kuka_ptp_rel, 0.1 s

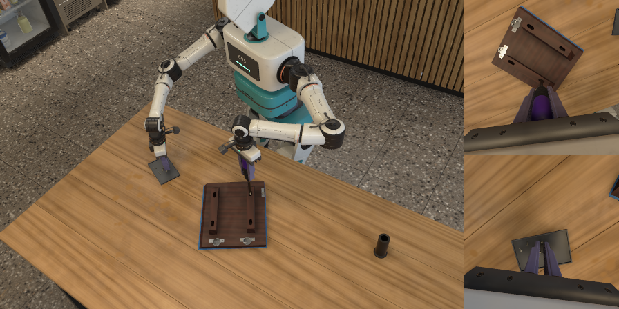R joints 72 12 -84 59 -107 83 -107, 559 -81 17, 0 0 -100, 44 90 0, 11. L joints 90 69 -86 119 -88 93 -127, 383 306 175, -1 0 -100, 4 -100 0, 31. Torso joints 351. Base. Camera 974 1223 1479, -34 -59 -74, -80 59 -10

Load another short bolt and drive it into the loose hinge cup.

R: PTP_REL {A1 0.00, A2 -0.02, A3 0.00, A4 -0.06, A5 0.01, A6 -0.01, A7 -0.03}
L: PTP_REL {A1 -0.35, A2 0.14, A3 -0.18, A4 0.18, A5 -0.34, A6 -0.38, A7 0.03}
L: GRIP(23.6)
